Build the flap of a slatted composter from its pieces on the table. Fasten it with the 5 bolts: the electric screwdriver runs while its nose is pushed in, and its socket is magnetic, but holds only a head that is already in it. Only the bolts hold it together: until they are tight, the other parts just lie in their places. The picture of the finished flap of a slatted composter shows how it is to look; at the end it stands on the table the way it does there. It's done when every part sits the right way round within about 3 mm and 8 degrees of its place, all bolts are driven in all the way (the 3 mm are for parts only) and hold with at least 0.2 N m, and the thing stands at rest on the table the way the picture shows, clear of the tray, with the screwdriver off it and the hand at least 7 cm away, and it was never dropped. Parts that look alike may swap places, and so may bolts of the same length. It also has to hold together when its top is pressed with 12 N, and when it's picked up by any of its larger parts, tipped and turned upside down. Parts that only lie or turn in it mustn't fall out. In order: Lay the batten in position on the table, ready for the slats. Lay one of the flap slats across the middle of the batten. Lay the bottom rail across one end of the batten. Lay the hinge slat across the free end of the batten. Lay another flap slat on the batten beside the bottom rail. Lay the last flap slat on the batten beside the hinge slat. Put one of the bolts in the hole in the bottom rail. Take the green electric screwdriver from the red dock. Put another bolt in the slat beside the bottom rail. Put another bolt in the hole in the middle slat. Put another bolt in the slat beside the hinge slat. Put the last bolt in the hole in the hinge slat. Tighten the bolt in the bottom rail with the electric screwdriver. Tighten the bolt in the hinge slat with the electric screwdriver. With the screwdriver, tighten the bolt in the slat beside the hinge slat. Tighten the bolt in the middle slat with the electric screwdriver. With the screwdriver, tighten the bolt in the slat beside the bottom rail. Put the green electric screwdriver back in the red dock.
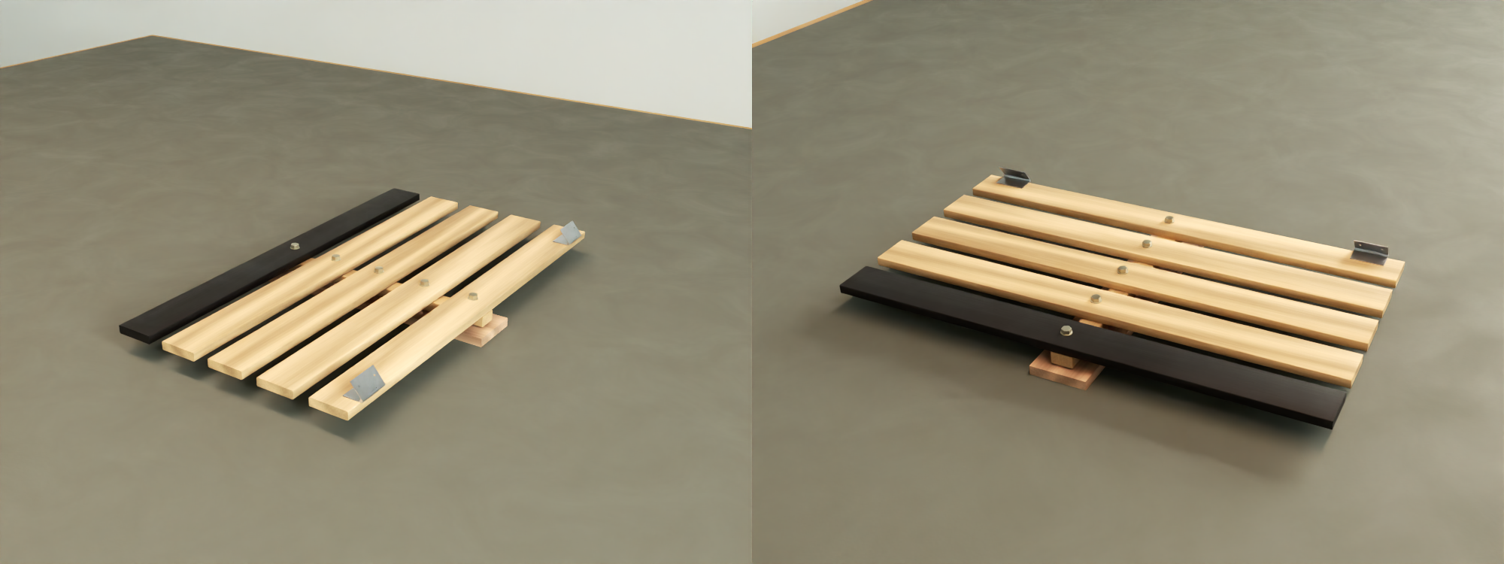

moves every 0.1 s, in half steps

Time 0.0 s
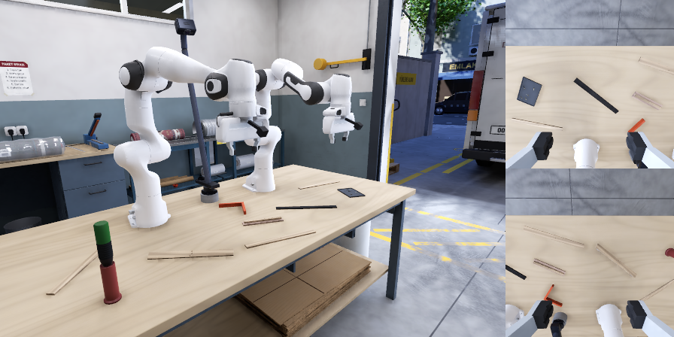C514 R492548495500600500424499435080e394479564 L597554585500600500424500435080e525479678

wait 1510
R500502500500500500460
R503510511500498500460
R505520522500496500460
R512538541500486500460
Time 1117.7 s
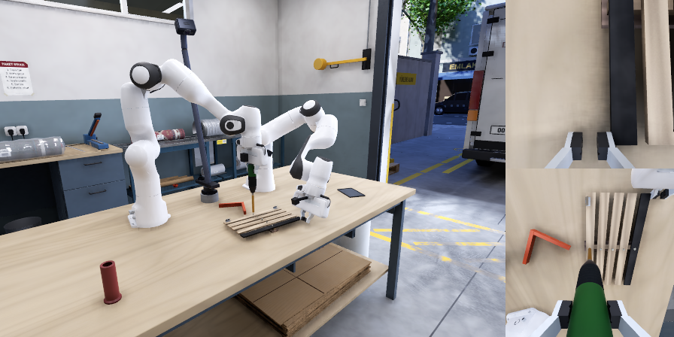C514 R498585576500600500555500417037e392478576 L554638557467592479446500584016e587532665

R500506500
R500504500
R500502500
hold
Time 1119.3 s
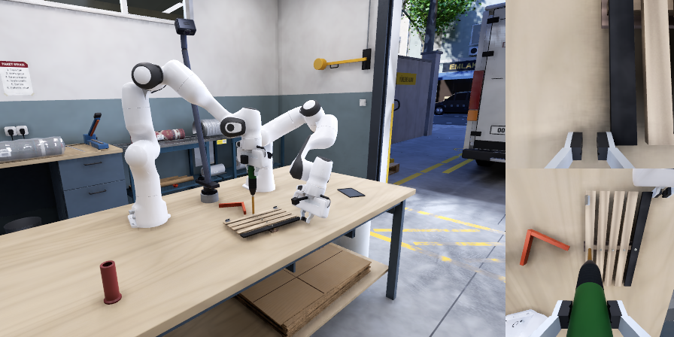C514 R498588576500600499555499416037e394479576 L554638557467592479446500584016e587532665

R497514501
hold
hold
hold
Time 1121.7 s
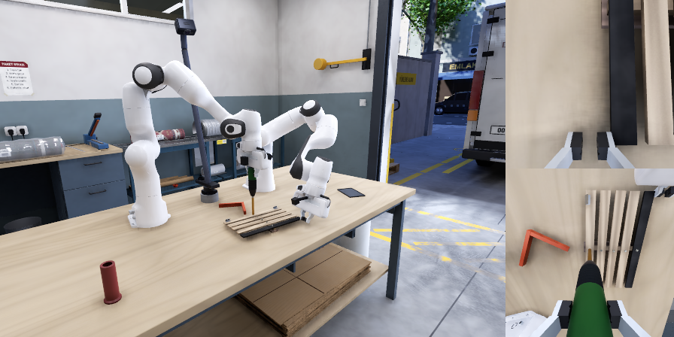C514 R498589576500600500555500417037e395479576 L554638557467592479446500584016e587532665

hold
R498514499
hold
R498516499
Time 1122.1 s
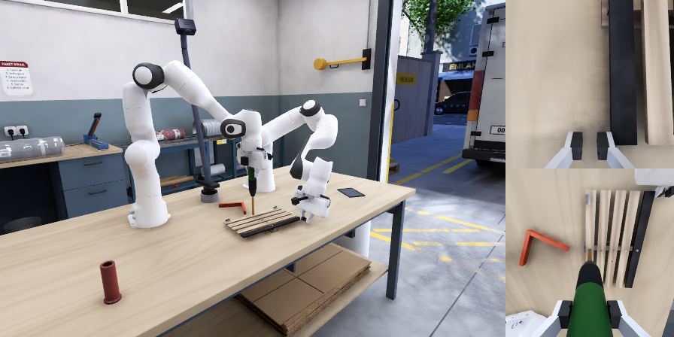C514 R498589576499600500555500417037e395479576 L554638557467592479446500584016e587532665

R498516499
hold
R498518499
R497518501
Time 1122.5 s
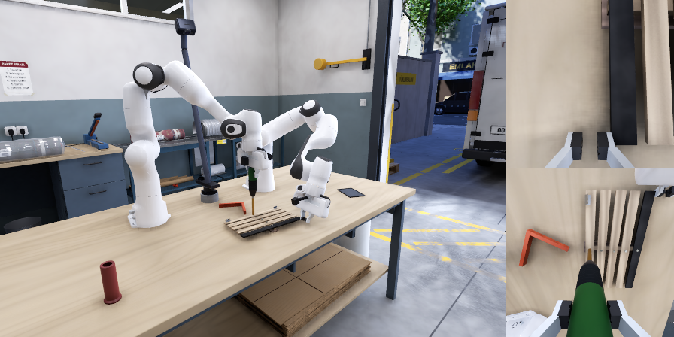C514 R498589575499600500555500417037e395479576 L554638557467592479446500584016e587532665

hold
R496520500
hold
hold
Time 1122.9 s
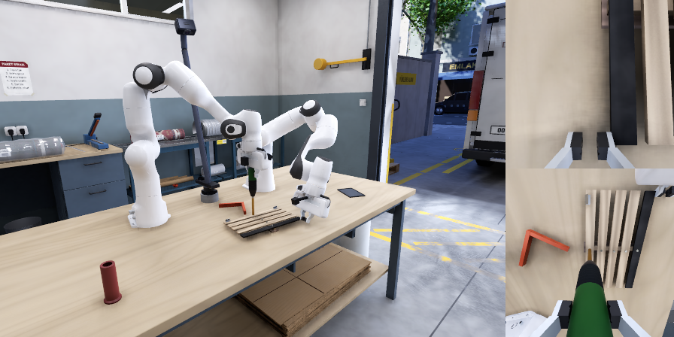C514 R498589575499600500555500417037e395479576 L554638557467592479446500584016e587532665

R498520499
hold
hold
hold
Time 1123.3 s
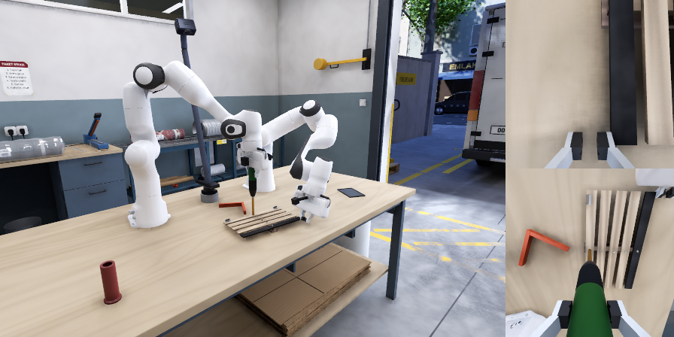C514 R498590576499600500556500417037e396479576 L554638557467592479446500584016e587532665

hold
hold
hold
hold
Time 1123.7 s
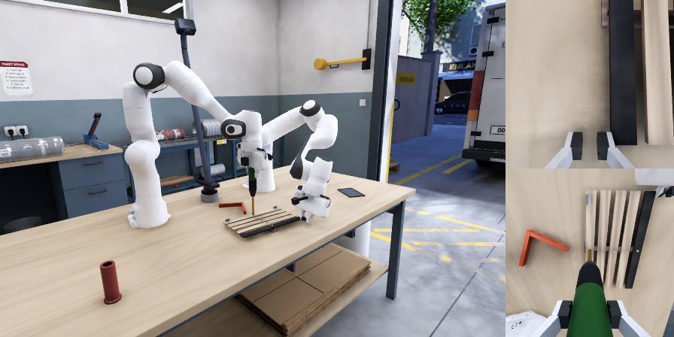C514 R498590575499600500555500417037e396479576 L554638557467592479446500584016e587532665

hold
hold
hold
hold
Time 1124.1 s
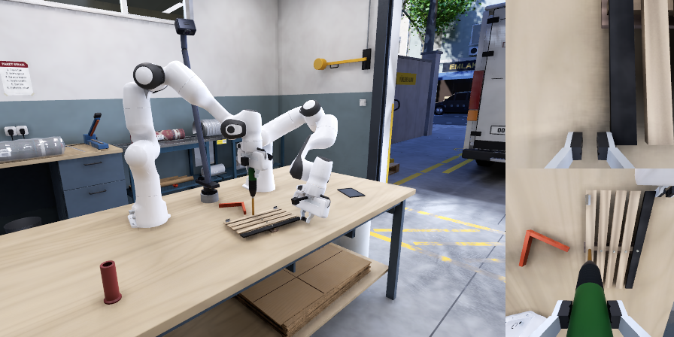C514 R498590575499600500555500416037e396479576 L554638557467592479446500584016e587532665

hold
hold
hold
hold
hold
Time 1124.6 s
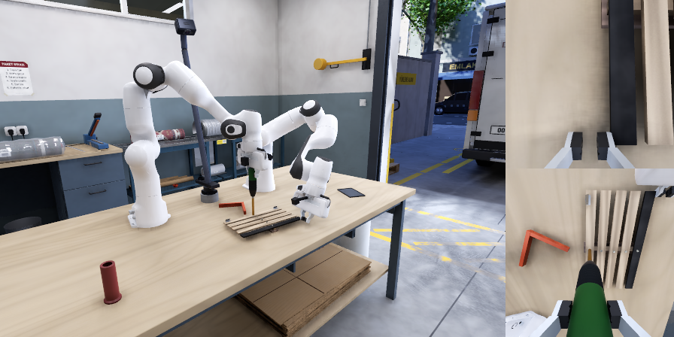C514 R498590575499600500555500416037e396479576 L554638557467592479446500584016e587532665

hold
R496520500
hold
hold
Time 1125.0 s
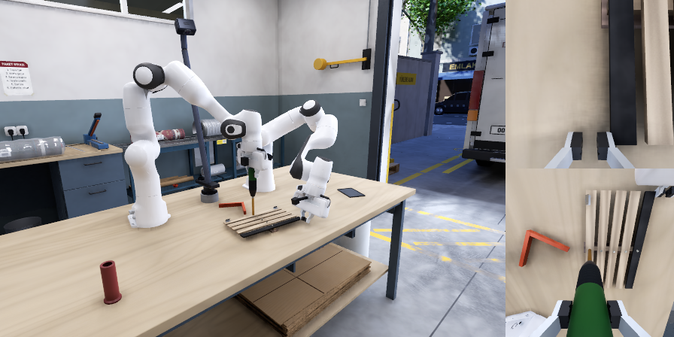C514 R498590575500600500555500416036e396479576 L554638557467592479446500584016e587532665

hold
hold
hold
hold
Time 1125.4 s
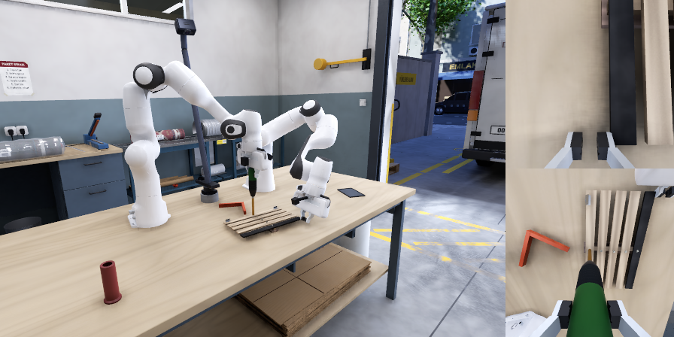C514 R498590576500600500555500417037e396479576 L554638557467592479446500584016e587532665

hold
hold
hold
hold
hold
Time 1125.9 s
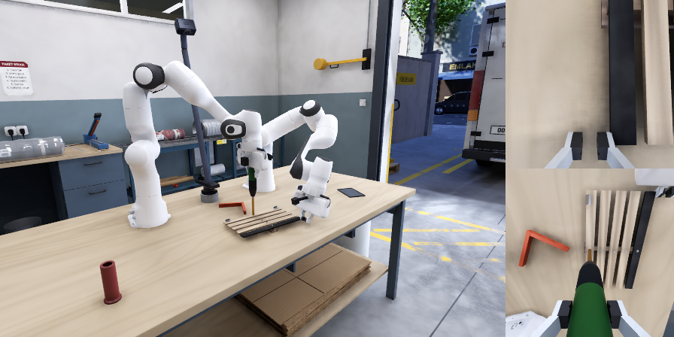C514 R498590576500600500555500416037e396479576 L554638557467592479446500584016e587532665

hold
hold
hold
hold
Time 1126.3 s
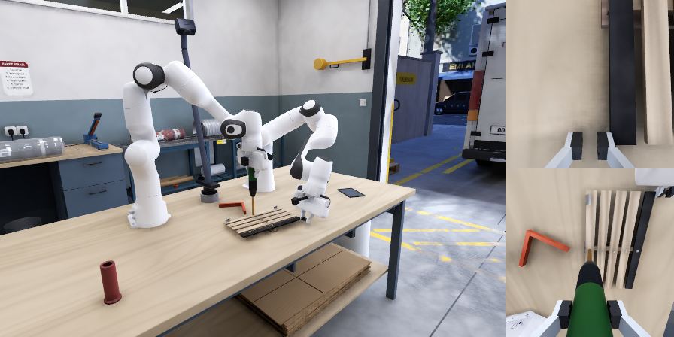C514 R498590576500600500555500416037e396479576 L554638557467592479446500584016e587532665

hold
hold
hold
hold
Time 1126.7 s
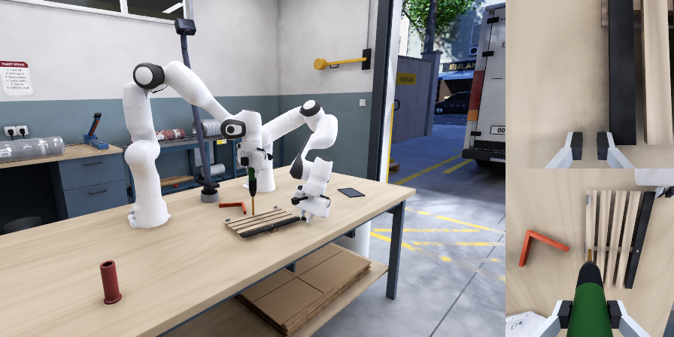C514 R498590576500600500555500416037e395479576 L554638557467592479446500584016e587532665

hold
hold
hold
hold
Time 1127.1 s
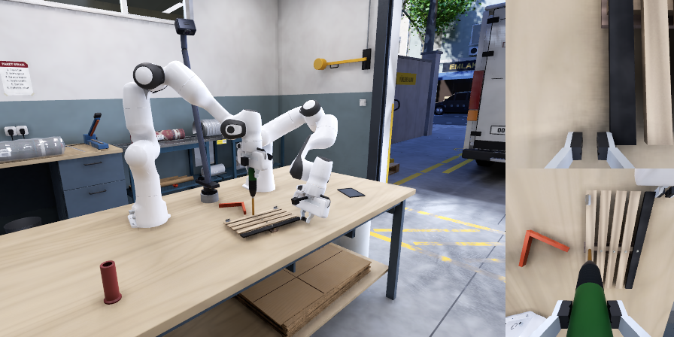C514 R498590576500600500555500416037e395479576 L554638557467592479446500584016e587532665

hold
hold
hold
hold
hold
